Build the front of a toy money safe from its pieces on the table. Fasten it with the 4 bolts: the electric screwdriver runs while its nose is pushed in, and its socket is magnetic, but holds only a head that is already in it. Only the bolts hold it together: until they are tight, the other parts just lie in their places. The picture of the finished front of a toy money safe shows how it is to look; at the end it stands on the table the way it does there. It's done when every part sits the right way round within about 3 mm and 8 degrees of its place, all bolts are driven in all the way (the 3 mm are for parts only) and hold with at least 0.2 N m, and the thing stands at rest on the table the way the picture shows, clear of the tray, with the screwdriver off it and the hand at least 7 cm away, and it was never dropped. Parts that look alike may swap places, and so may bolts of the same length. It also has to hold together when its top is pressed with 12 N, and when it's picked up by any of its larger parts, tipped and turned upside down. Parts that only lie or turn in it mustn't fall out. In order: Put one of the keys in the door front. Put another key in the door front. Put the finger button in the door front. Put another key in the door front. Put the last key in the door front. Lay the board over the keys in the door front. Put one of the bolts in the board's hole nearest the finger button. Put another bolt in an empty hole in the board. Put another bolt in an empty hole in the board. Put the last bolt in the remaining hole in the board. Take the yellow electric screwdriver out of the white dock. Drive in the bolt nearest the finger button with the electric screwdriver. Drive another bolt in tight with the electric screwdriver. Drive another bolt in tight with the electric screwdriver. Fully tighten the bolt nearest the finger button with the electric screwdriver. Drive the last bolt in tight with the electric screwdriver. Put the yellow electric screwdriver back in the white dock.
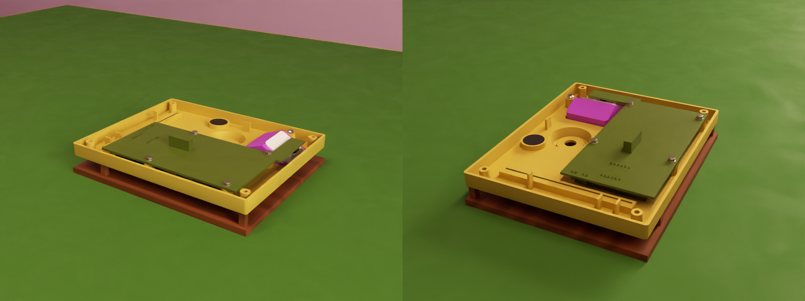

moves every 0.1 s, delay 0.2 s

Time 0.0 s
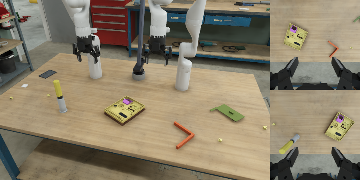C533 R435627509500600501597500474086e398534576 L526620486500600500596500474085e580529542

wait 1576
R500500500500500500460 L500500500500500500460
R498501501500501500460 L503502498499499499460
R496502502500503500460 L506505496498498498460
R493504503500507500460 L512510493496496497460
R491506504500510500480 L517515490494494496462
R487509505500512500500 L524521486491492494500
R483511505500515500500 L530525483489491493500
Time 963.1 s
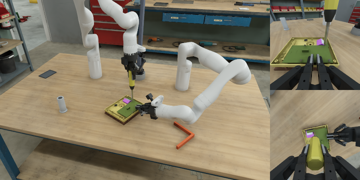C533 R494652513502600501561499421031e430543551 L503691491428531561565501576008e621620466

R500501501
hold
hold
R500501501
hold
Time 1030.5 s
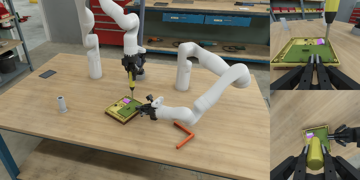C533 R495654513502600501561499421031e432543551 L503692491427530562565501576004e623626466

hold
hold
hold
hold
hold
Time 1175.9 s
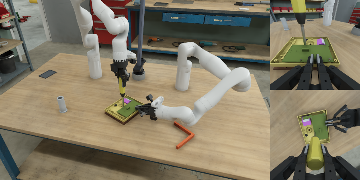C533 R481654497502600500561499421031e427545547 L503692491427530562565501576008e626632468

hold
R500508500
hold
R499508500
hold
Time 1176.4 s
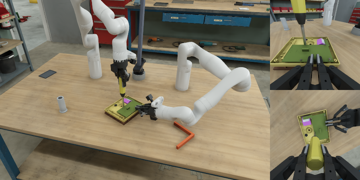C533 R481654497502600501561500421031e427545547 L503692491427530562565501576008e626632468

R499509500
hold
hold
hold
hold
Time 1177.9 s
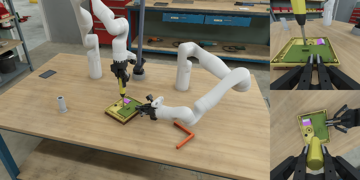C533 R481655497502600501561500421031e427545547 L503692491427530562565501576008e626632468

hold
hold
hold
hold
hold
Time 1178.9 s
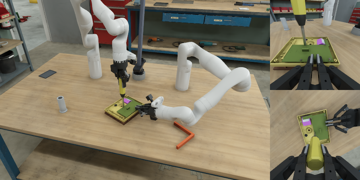C533 R481655497502600501561499421031e427545547 L503692491427530562565501576008e626632468

hold
hold
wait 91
R499505500
R499502500
R499497500
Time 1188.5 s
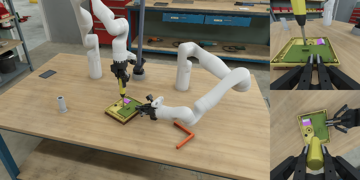C533 R481655497502600501561499421031e427545547 L503692491427530562565501576008e626632468

R500491500
R500485501
R502477502
R505479505
R510485511
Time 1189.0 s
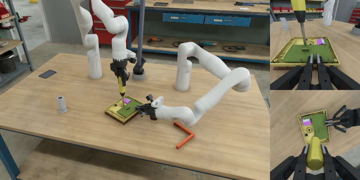C533 R481652498502600500561499421031e427544549 L503692491427530562565501576008e626632468

R515489517
R520493523
R521500526
R520503523
R514506518
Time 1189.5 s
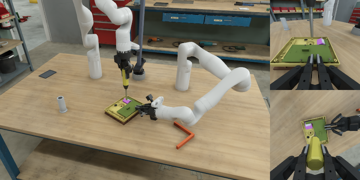C533 R487644504502600501561499421031e429541553 L503692491427530562565501576008e626632468

R510508511
R505509506
R502508503
R500504501
R500501500
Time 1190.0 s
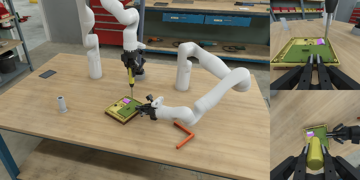C533 R494648513502600500561499421031e433541555 L503692491427530562565501576008e626632468

hold
hold
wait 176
R500500500
R500503500
R500506501
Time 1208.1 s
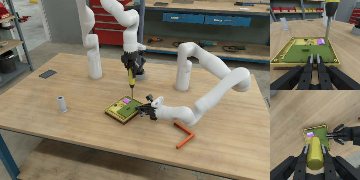C533 R495649513502600500561499421031e433541555 L503692491427530562565501576008e626632468

R500507501
R500506500
R500505500
R500504500
R500504500
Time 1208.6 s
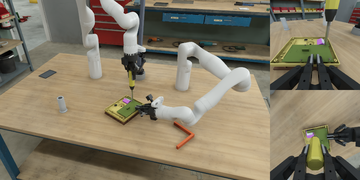C533 R494653513502600500561499421031e433542554 L503692491427530562565501576008e626632468

R500506500
R500508500
R500508500
R500507500
R500507500
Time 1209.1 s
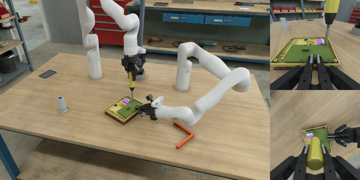C533 R495654513502600501561499421031e434542553 L503692491427530562565501576008e626632468

R499507500
hold
R499507500
hold
hold
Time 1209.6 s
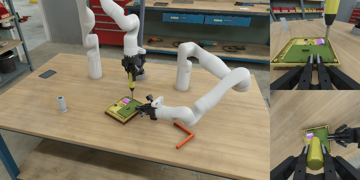C533 R495655513502600501561500421031e434542552 L503692491427530562565501576008e626632468

hold
hold
hold
hold
hold
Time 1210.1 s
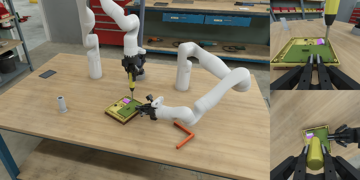C533 R495655513502600501561500421031e434542552 L503692491427530562565501576008e626632468

hold
hold
hold
hold
hold
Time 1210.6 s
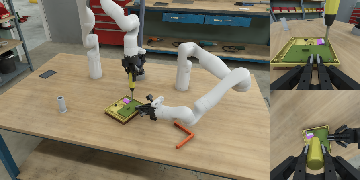C533 R495655513502600501562499421031e434542552 L503692491427530562565501576008e626632468

hold
hold
hold
hold
hold
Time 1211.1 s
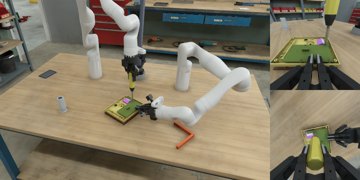C533 R495655513502600501561500421031e434542552 L503692491427530562565501576008e626632468

hold
Re497503495
hold
R499506500
hold
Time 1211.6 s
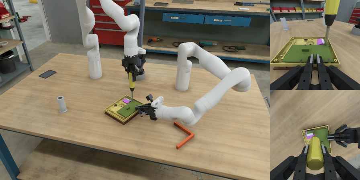C533 R495655513501600500561499421031e433543552 L503692491427530562565501576008e626632468

hold
hold
hold
hold
hold
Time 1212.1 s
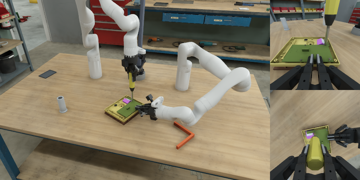C533 R495655513502600501561499421031e433543551 L503692491427530562565501576008e626632468

hold
hold
hold
hold
hold
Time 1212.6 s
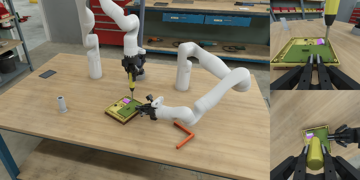C533 R495655513502600501561499421031e433543551 L503692491427530562565501576008e626632468

hold
hold
hold
hold
hold
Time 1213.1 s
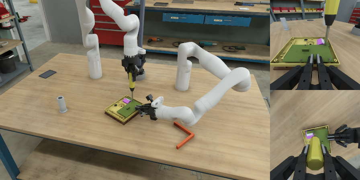C533 R495655513502600501561499421031e433543551 L503692491427530562565501576008e626632468

hold
hold
hold
hold
hold
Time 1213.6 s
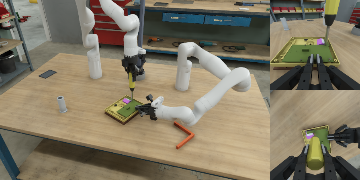C533 R495655513502600501561499421031e433543551 L503692491427530562565501576008e626632468

hold
hold
hold
hold
hold
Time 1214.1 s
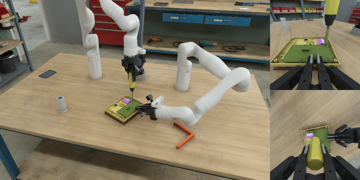C533 R495655513502600501561499421031e433543551 L503692491427530562565501576008e626632468

hold
hold
hold
hold
hold
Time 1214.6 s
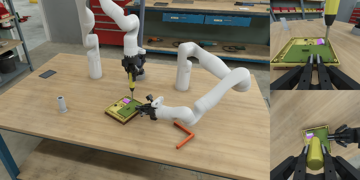C533 R495655513502600501561499421031e433543551 L503692491427530562565501576008e626632468

hold
hold
hold
hold
hold
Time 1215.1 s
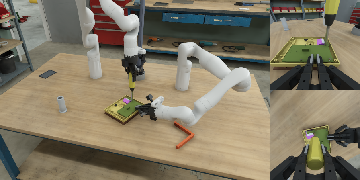C533 R495655513502600501561499421031e433543551 L503692491427530562565501576008e626632468

hold
hold
hold
hold
hold
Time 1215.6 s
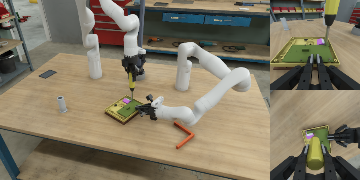C533 R495655513502600501561499421031e433543551 L503692491427530562565501576008e626632468

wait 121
R499505500
R499502500
R499496501
R500489501
R501483499
R504475496
R509479492
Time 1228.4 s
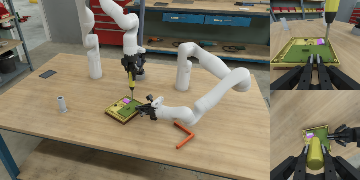C533 R494652513502600500561499421031e432542553 L503692491427530562565501576008e626632468

R516485487
R521493483
R523500480
R521505482
R516507486
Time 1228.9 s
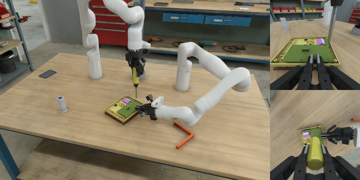C533 R502645507502600501561499421031e436544550 L503692491427530562565501576008e626632468

R510508491
R505507497
R501504499
R500501500
hold
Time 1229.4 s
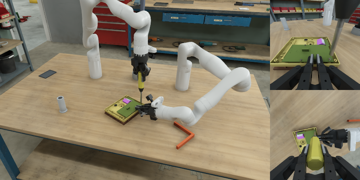C533 R508649502502600501561499421031e443550543 L503692491427530562565501576008e626632468

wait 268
R500500500
R500501500
R499503500
R499504500
R500506500
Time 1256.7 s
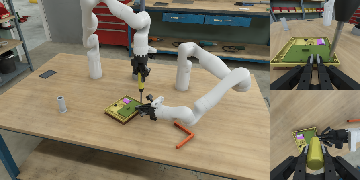C533 R508649502502600500561499421031e443550543 L503692491427530562565501576008e626632468

R500506500
R500505500
R500503500
hold
hold
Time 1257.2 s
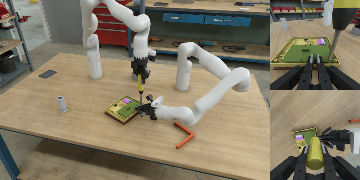C533 R508652502502600500561499421031e443551542 L503692491427530562565501576008e626632468

hold
hold
R501500500
hold
hold
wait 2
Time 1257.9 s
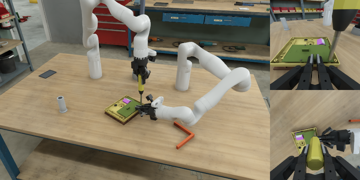C533 R508653502502600500561499421031e443551542 L503692491427530562565501576008e626632468

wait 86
R500500500500499500500
R500500500500496500500
R499501500500492500500
R499501500501488500500
R499500499501484500500
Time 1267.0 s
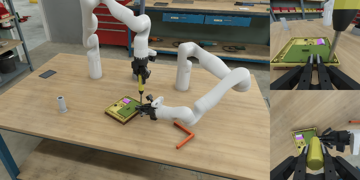C533 R508653502501600500564499423031e443551542 L503692491427530562565501576008e626632468

R500499500501482500500
R500499500500482500500
R500499500500482500500
R499499500500483500500
R499499500501488500500
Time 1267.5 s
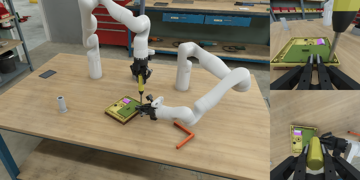C533 R508653502502600501585499447031e441553540 L503692491427530562565501576008e626632468

hold
R500499500500506501500
R500499500500514501500
R500499500500517500500
R500499500500518500500
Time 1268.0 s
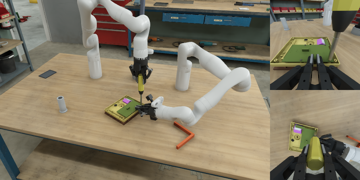C533 R507653502502600501588499453031e440553539 L503692491427530562565501576008e626632468

R500499501500518501500
R500499500500518501500
R500499500500518500500
R500499500500518500500
R500499500500518500500
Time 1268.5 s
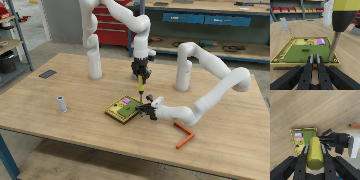C533 R508653502502600501568499426031e442552541 L503692491427530562565501576008e626632468

R500499500500518500500
R500499500500518500500
R500499501500518501500
R500499500500518500500
R500499500500518500500
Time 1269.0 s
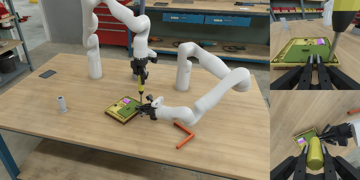C533 R508653501502600500539499408031e444550544 L503692491427530562565501576008e626632468

R500499500500514500500
R500499500500508501500
R500499500500498500500
R500499500500489500500
R500500500500483500500
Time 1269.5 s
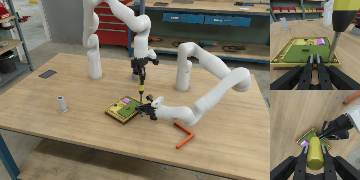C533 R508653501502600500517499401031e446549546 L503692491427530562565501576008e626632468

R500500500500482500500
R499499500500482500500
R500499500500482500500
R500499500501483500500
R500499500501486501500
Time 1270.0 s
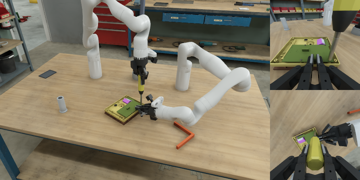C533 R508653502502600500546499411031e444550544 L503692491427530562565501576008e626632468

R500499500500491500500
R501499500500496500500
hold
hold
hold
